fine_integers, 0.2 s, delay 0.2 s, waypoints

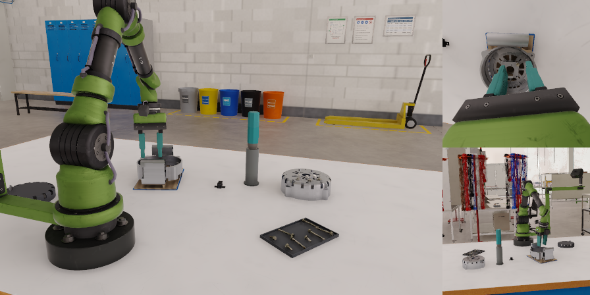R 370 75 92, -13 -7 -99, -51 86 0, 40. Camera -504 -452 383, 91 31 -26, 33 -94 1
37029,7529,9211,7993,-28907,555,4030

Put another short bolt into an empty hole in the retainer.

37068,7546,9665,7833,-28337,801,4030
